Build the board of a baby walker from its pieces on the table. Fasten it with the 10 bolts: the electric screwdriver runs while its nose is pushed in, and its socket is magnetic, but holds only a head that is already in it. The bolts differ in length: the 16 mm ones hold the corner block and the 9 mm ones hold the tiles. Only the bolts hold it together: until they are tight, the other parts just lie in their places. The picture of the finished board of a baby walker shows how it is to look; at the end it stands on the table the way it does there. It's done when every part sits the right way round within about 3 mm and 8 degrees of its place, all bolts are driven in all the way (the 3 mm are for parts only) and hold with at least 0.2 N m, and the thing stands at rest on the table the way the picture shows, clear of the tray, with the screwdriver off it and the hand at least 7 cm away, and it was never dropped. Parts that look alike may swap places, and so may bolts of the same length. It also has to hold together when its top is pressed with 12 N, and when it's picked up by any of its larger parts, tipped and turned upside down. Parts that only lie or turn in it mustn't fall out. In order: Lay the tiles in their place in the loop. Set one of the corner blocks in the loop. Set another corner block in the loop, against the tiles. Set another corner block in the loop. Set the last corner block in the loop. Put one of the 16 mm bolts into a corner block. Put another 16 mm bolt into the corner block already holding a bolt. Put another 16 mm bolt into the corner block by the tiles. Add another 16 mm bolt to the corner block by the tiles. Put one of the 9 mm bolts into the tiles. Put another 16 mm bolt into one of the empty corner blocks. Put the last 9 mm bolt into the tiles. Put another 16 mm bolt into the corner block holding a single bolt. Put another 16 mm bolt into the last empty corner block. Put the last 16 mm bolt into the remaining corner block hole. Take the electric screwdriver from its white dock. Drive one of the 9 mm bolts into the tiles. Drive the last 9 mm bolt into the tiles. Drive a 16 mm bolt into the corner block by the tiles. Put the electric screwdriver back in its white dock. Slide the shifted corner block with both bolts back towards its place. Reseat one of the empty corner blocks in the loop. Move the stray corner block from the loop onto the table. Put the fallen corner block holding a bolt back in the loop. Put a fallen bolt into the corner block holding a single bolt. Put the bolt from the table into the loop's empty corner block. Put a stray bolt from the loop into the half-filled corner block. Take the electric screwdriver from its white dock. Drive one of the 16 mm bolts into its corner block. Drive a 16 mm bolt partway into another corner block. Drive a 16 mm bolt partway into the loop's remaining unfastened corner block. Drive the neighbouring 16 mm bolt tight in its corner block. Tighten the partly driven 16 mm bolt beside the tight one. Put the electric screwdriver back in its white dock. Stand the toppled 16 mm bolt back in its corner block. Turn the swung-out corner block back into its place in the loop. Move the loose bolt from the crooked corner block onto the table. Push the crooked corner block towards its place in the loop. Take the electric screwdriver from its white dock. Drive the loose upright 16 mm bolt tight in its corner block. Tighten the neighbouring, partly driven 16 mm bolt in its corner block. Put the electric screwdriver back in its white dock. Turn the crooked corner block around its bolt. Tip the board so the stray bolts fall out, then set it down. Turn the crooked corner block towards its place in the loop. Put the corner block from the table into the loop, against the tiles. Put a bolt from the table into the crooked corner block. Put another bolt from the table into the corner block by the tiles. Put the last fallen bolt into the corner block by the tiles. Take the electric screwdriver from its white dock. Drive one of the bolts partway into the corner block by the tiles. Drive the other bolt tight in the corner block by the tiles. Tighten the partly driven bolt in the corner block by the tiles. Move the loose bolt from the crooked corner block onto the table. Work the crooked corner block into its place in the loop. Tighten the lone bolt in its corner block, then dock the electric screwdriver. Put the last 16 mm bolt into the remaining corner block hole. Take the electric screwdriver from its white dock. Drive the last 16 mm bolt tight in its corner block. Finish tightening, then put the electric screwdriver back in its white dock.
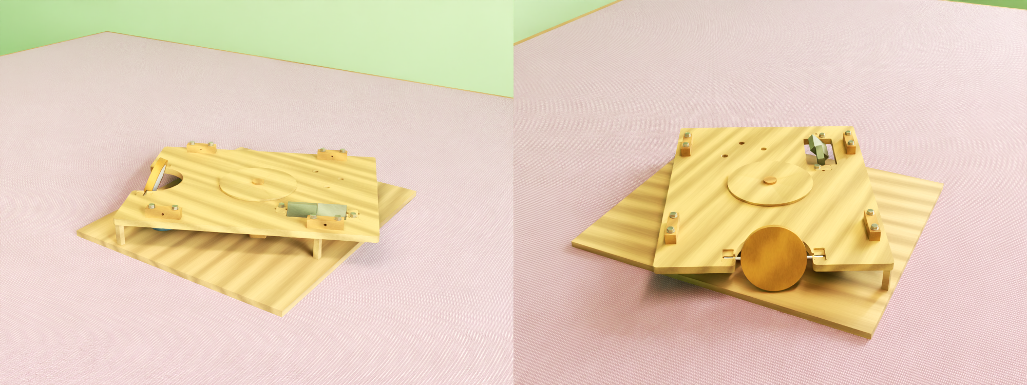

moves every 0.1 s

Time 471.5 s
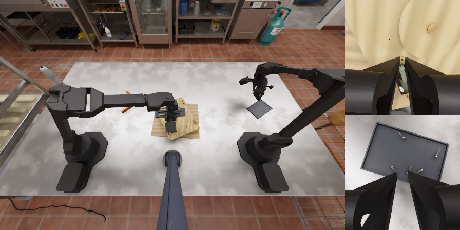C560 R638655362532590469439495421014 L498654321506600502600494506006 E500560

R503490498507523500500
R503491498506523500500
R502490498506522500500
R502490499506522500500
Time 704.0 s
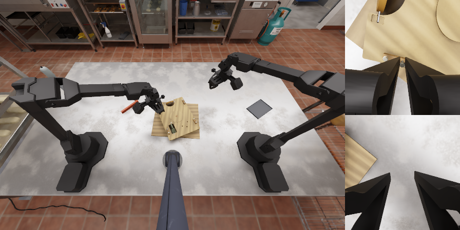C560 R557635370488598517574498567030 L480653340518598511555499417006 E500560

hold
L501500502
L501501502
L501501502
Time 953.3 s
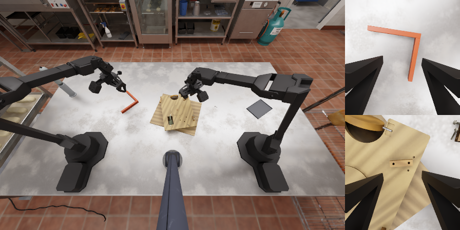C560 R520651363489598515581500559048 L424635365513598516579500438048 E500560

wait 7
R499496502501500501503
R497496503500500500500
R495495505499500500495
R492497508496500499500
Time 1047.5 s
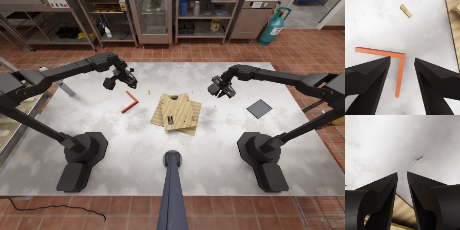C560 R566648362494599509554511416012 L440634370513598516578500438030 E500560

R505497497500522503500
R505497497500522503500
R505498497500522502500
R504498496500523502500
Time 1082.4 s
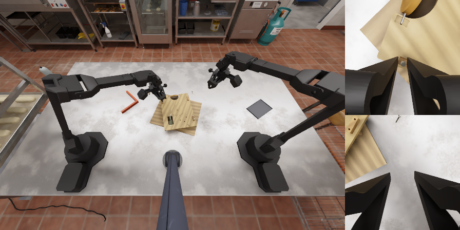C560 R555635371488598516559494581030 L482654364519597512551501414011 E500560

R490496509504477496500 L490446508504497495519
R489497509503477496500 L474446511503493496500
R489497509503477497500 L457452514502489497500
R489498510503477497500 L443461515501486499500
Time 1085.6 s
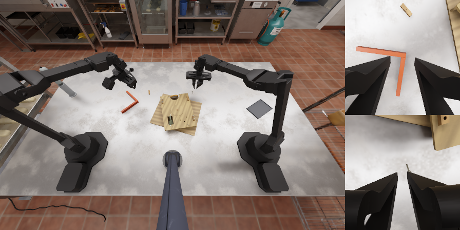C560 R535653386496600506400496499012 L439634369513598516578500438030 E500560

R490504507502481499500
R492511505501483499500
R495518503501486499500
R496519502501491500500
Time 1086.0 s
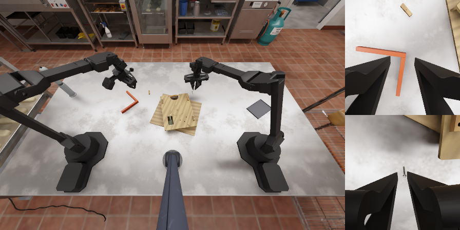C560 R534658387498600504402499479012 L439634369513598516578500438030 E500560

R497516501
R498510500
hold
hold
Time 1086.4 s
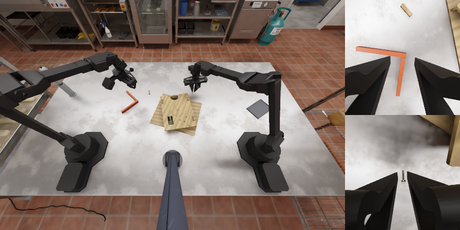C560 R533663387498600505403499476012 L439634369513598516578500438030 E500560

hold
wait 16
R498499500
R498502500
R498504500
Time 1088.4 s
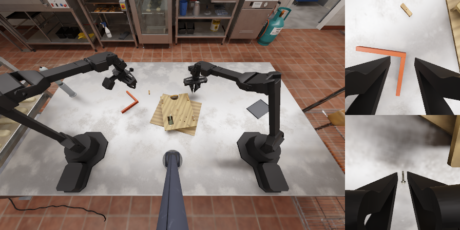C560 R533663387498600505403499476012 L439634369513598516578500438030 E500560

R497505501
R497504501
R497504500
R497502501501499501500
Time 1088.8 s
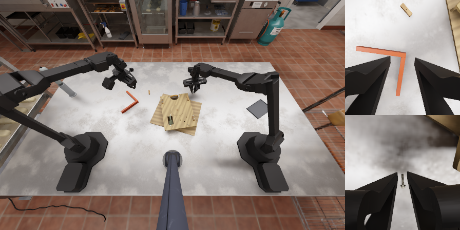C560 R533666387498600504403499475012 L439634369513598516578500438030 E500560

R498501500
R498500500
R498499500
R498499500
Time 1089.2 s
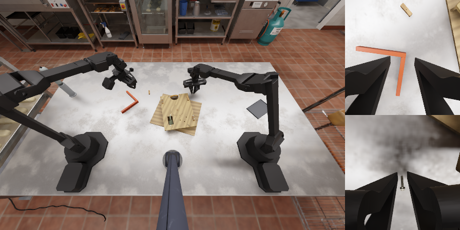C560 R533667387498600505403499475012 L439634369513598516578500438030 E500560

R498499500
hold
R498498500501500501488
hold
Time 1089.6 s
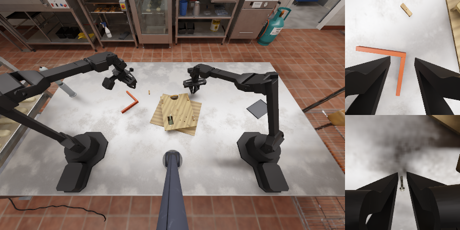C560 R533667387498600505403499475006 L439634369513598516578500438030 E500560

hold
hold
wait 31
R498496500 L501490501
R496481503502500502500 L506492501501500497500
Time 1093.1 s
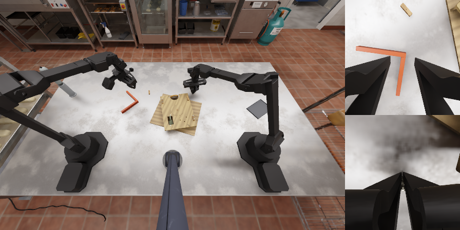C560 R533667387498600505403499475002 L439634369513598516578500438030 E500560

R493464505504500503500 L512494501499501495500
R488450503507500504500 L521495499496502492500
R481438499511499504500 L530497497494504489500
R470434490516498505500 L539497495492504486500
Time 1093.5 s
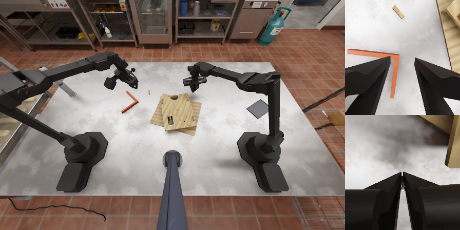C560 R532662387498600507403500475002 L444634369519598511577493437030 E500560

R460437480520496506500 L546495493491505483485
R453442471522495508500 L551492492490505481500
R450447465523494509500 L553489493489505479500
R452448462523493511500 L553486494489505478500
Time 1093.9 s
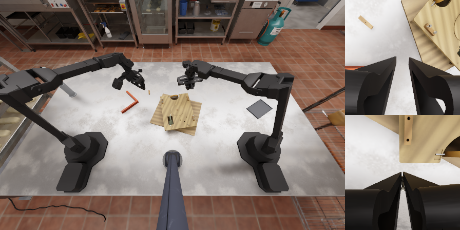C560 R519648379493596526404500472002 L458635366536593499570472435015 E500560

R454449461522492513500 L552484495490505478500
R457450460520491515500 L551481494491504478500
R460452459518491516500 L551479494491504478500
R467456462515491515500 L551477495491504477500
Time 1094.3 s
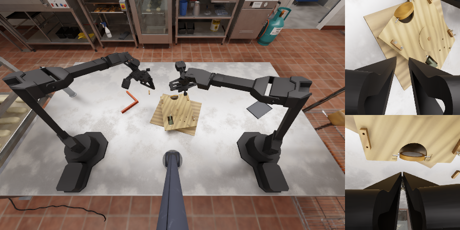C560 R505638365479588543407495464002 L473632364556582486558449436015 E500560

R473461467512492513500 L550476497492503477500
R481466475509493511500 L548476498493502477500
R487471483506495509500 L546478498494502479500
R493476491 L541483498496501483500
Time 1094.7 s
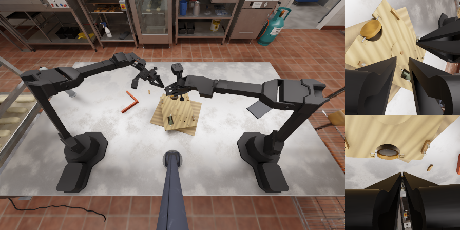C560 R497632356467581549411490456002 L487627363572565477543432441015 E500560

R497479496503499505500 L536490497498501487500
L528494497499500491500
L521496497
L514495499
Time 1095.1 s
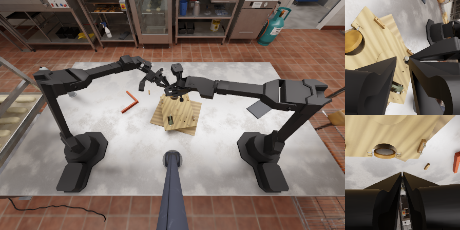C560 R497631355466580549411489456002 L496628361578558474536426443015 E500560

R499482499
hold
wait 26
L504491501
L504493499
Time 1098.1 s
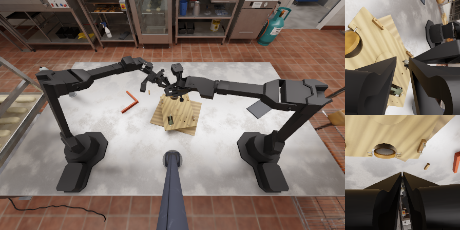C560 R497631355466580550411489456002 L497628361578557474536426443015 E500560

L505495497
L506495496
L507495494
L506494495
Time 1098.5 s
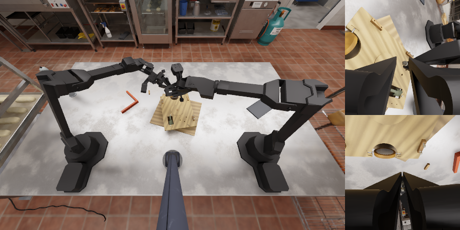C560 R497631355466580550411489456002 L499629360578557474535426443015 E500560

L505495496
L504495497
L504495498
hold
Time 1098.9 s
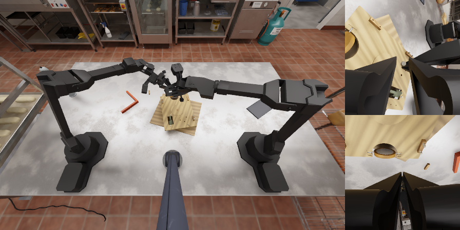C560 R497631355466580550411489456002 L499629359578557474535426443015 E500560

hold
L503494499501500499485
hold
hold
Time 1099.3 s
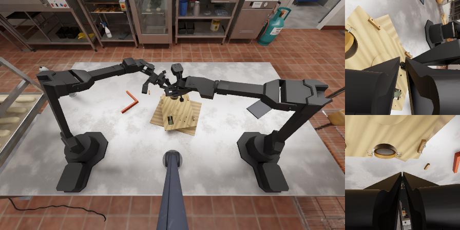C560 R497631355466580549411489456002 L500629359578557474535426443006 E500560

hold
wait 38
R498482500502500504515
R498484500502500503509 L501490500502500498500
R498486500 L500486501
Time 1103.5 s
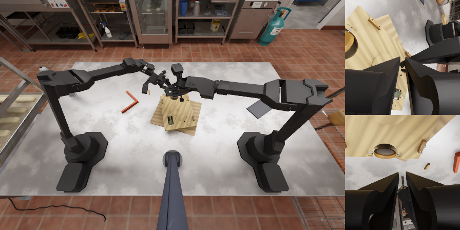C560 R497631355466580550411489456011 L500629359578557474535426443006 E500560

L501485501
R498485499 L501485501502500497500
R501480496501500503500
R505474493500501504500
R511469493498505505500
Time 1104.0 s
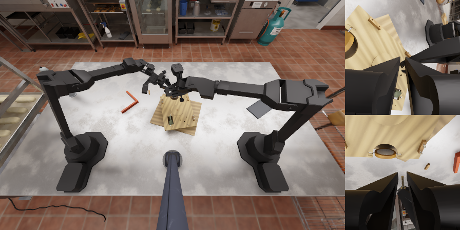C560 R497630354466580550411489456011 L500629359578557474535426443006 E500560

R516467495496510507500
R519473501494515509500
R522479507493518510500 L500485501
R522485511492520510500
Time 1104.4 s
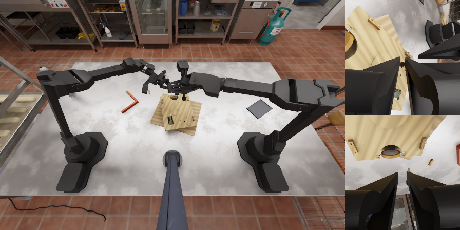C560 R502626353468581549407481469011 L500629359578557474535426443006 E500560

R522488512492521510500
R521489512492521510500
R520490511492521511500
R521490511492521511500
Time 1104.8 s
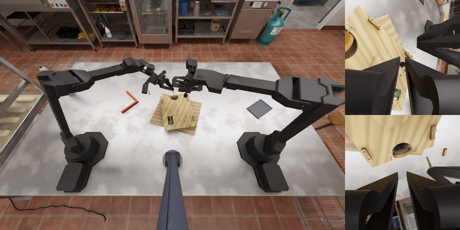C560 R508627357472584547404471495011 L500629359578557474535426443006 E500560

R521490511492521510500
R521489511493521510500
R520489510493521510519
R519489509493521510500
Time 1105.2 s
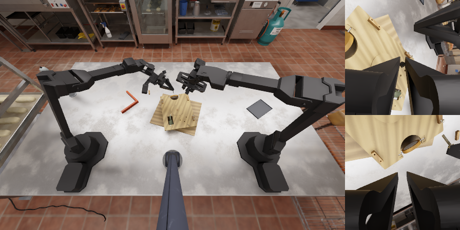C560 R514628361476586545409464521013 L500629359578557474535426443006 E500560

R519489508493521510500
R519490507493521510500
R519490507493521510500
R519490507494521510500
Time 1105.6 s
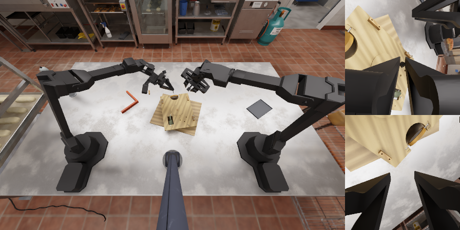C560 R520629363479588542420460545030 L500629359578557474535426443006 E500560

R519490507494521510500
R519490507494521509500
R519490506494522509500
R520490506494522509500
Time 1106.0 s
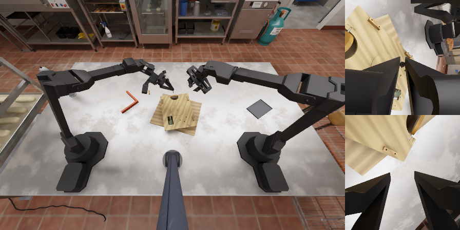C560 R525631366482590539437459566030 L500629359578557474535426443006 E500560

R520489505494522509500
R519489505494521509500
R519490505494522509500 L500484501
R518491505495522509500 L496480503504500497500
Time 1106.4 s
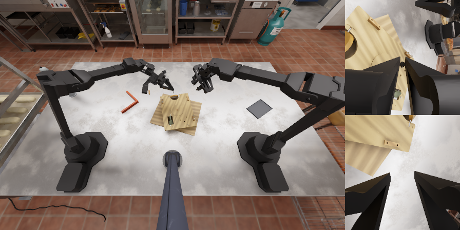C560 R531631367484592535459461582030 L500629359578557474535426443006 E500560

R519491504495522509500 L493476505506501498500
R518491503495522509500 L495483509509502499500
R518490503495522509500 L501491512513503501500
R518490503495522509500 L512497513518505502500
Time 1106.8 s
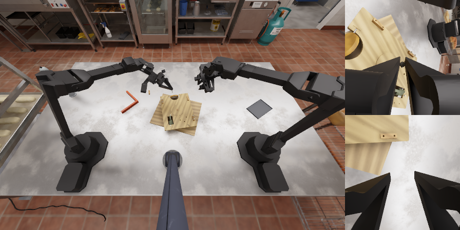C560 R537632369486594532484466593030 L498629361577559476535429439006 E500560

R518491503495522508500 L520504514522505504500
R518491502495522508500 L526509512523507504500
R518491502495522508500 L529508511524507504500
R517491502495522508500 L529507511524507503500
